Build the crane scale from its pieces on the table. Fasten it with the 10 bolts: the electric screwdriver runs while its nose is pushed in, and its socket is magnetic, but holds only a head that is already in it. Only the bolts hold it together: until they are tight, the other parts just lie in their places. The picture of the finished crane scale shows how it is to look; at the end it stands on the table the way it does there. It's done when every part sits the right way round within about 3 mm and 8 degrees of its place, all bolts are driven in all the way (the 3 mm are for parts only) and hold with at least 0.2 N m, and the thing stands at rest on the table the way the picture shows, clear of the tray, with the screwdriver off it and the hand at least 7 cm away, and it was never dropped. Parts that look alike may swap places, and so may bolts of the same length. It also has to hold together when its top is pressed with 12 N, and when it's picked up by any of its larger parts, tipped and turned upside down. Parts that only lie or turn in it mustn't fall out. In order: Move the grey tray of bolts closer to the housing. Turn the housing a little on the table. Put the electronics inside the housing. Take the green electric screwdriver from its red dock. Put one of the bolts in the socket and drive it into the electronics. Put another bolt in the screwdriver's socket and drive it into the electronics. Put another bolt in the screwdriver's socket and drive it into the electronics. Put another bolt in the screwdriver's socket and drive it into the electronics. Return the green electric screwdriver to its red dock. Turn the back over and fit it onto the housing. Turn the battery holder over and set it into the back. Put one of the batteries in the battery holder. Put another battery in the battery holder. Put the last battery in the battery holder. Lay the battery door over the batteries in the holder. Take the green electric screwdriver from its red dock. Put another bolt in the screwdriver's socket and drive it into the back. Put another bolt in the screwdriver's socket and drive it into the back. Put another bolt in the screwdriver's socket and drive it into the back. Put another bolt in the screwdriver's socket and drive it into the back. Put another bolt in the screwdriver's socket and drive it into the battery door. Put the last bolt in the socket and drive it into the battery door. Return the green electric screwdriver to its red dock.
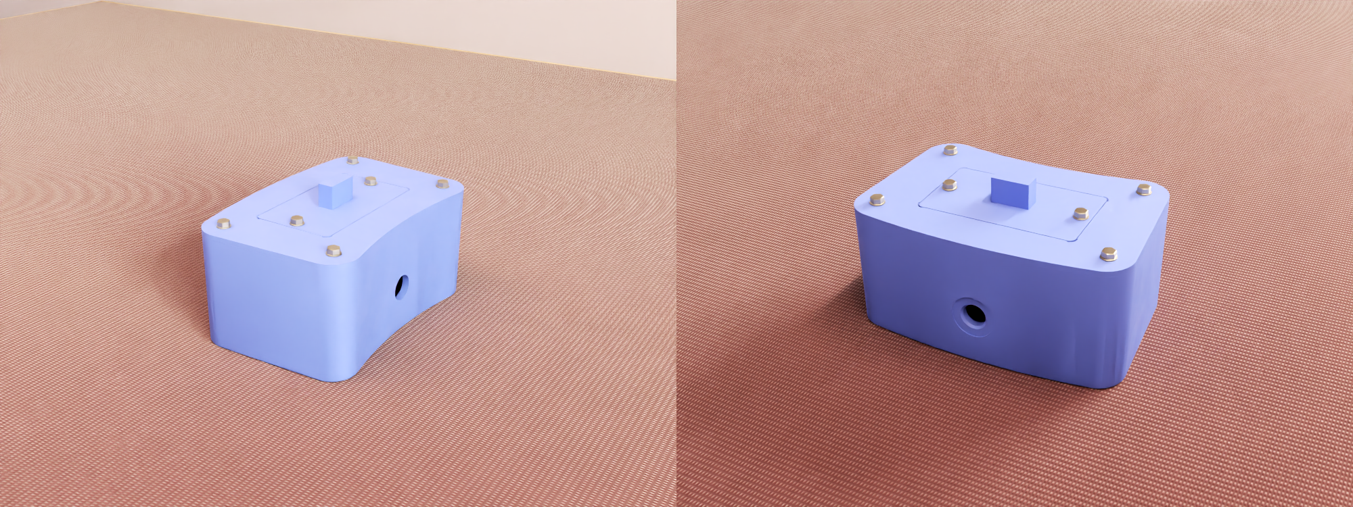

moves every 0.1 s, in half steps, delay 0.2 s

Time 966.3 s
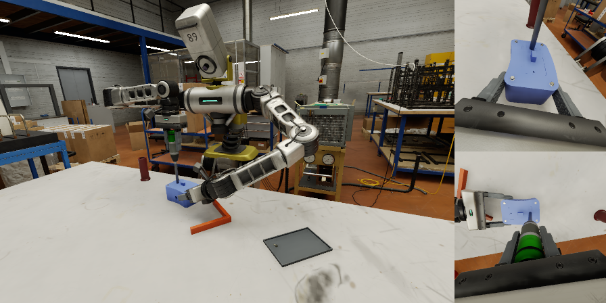C516 R451549444499600499409499542034e388501477 L464590433437542565572500569081e563538414

hold
hold
hold
hold
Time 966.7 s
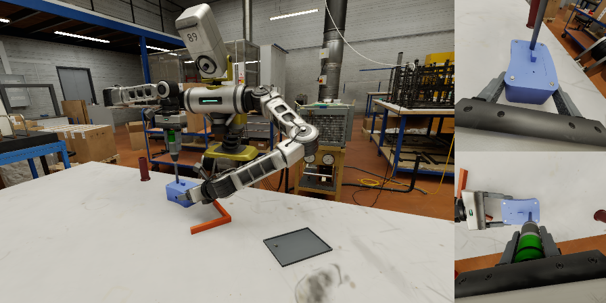C516 R451549444499600499409499542034e388501477 L464590433437542565572500569081e563538414

hold
hold
hold
hold
